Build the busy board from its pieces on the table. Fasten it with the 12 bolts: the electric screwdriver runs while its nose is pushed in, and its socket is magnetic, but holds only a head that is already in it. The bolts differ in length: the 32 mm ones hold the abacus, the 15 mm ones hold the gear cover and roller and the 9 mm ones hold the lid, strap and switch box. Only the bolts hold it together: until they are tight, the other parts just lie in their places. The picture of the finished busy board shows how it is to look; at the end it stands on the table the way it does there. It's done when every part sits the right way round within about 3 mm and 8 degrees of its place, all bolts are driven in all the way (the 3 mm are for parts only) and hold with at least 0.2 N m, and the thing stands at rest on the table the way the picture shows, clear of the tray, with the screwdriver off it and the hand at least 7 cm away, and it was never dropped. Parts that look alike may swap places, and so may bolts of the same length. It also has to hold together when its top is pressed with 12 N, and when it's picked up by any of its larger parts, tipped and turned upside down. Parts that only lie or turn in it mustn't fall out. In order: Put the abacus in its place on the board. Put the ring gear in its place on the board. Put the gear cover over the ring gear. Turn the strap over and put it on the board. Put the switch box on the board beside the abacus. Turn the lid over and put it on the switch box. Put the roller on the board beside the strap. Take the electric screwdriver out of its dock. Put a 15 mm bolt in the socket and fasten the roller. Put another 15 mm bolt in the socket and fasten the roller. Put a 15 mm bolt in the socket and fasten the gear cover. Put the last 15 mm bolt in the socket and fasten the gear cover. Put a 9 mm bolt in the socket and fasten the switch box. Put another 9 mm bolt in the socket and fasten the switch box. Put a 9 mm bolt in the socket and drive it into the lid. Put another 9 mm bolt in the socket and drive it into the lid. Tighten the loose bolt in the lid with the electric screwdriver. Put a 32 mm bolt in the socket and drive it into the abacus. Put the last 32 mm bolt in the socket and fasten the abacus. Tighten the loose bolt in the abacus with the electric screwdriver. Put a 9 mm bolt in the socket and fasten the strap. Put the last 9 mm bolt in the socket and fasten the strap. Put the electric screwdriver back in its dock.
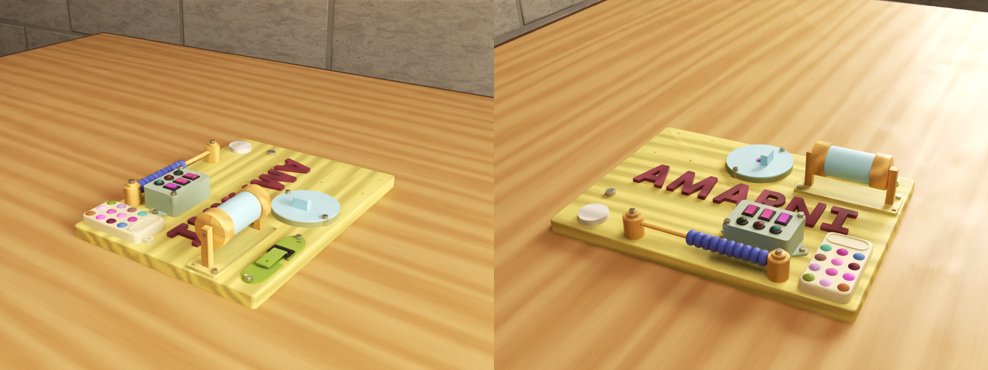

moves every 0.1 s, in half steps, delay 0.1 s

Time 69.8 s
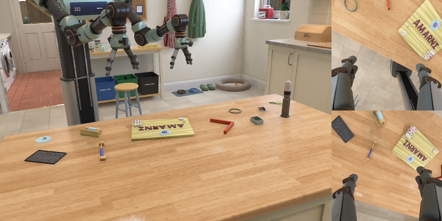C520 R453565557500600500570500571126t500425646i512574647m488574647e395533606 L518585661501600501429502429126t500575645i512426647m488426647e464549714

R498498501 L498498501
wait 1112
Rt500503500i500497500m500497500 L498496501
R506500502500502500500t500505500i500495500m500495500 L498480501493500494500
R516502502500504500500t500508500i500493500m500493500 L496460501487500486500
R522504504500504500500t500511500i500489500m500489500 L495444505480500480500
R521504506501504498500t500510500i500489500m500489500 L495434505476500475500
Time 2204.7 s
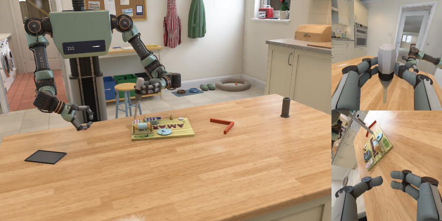C520 R407631569577558528480563425014t500484630i512515631m488515630e336603629 L469595577432498426427493568027t500522644i512478646m488478646e478597693

L555548502509492475500
L522568502506496487500
L502566501
L496546499
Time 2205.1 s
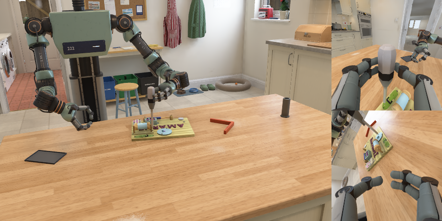C520 R407631569577558527480563425014t500484630i512515631m488515630e336603629 L480608577437513423423501564027t500522644i512478646m488478646e484593693

L496526501
hold
hold
L498496501
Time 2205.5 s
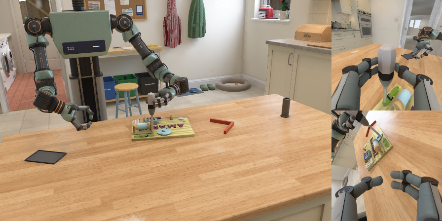C520 R407631569577558527480563425014t500484630i512515631m488515630e336603629 L480613576437513423423501564027t500522644i512478646m488478646e481595691

hold
hold
hold
hold
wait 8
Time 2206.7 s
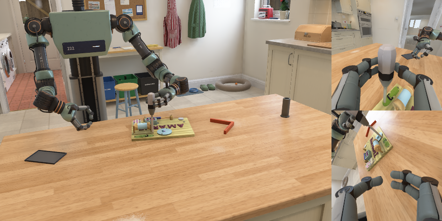C520 R407631569577558528480563425014t500484630i512515631m488515630e336603629 L480613576437513423423501564027t500522644i512478646m488478646e481595691

hold
hold
hold
hold
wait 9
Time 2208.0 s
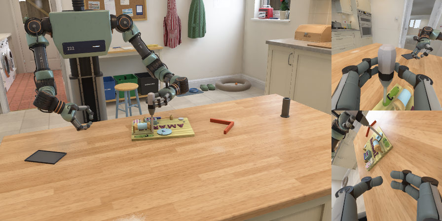C520 R407631569577558528480563425014t500484630i512515631m488515630e336603629 L480613576437513423423501564027t500522644i512478646m488478646e481595691

hold
Li500526490
hold
hold
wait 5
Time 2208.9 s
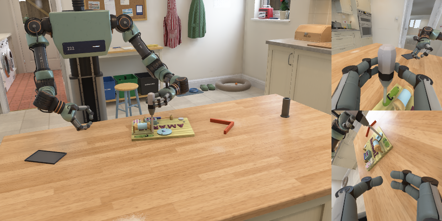C520 R407631569577558528480563425014t500484630i512515631m488515630e336603629 L480613576437513423423501564027t500522644i512477646m488478646e481595691

hold
hold
hold
hold
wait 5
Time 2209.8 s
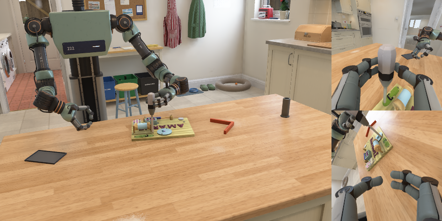C520 R407631569577558528480563425014t500484630i512515631m488515630e336603629 L480613576437513423423501564027t500522644i512477646m488478646e481595691

hold
hold
hold
hold
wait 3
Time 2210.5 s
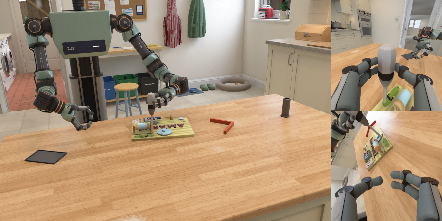C520 R407631569577558528480563425014t500484630i512515631m488515630e336603629 L480613576437513423423501564027t500522644i512477646m488478646e481595691

hold
hold
hold
hold
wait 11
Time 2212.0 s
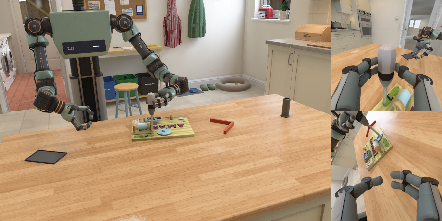C520 R407631569577558528480563425014t500484630i512515631m488515630e336603629 L480613576437513423423501564027t500522644i512477646m488478646e481595691

hold
hold
hold
hold
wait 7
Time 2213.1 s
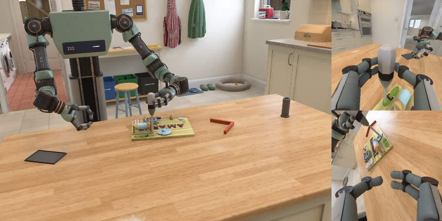C520 R407631569577558528480563425014t500484630i512515631m488515630e336603629 L480613576437513423423501564027t500522644i512477646m488478646e481595691

hold
hold
hold
hold
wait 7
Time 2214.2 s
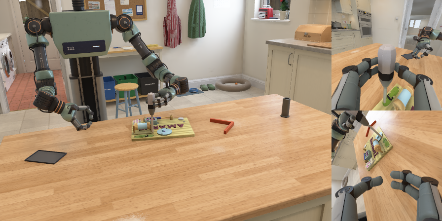C520 R407631569577558528480563425014t500484630i512515631m488515630e336603629 L480613576437513423423501564027t500522644i512477646m488478646e481595691

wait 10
L500496500
L502498501
L499500502
L498500501
hold
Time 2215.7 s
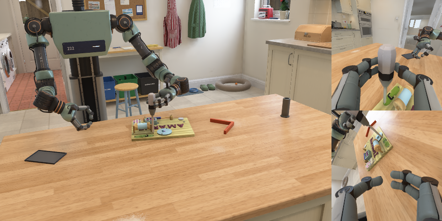C520 R407631569577558528480563425014t500484630i512515631m488515630e336603629 L480613576437513423423501564027t500522644i512477646m488478646e481595691

L498498501
L498500501
L498500501
L498500501
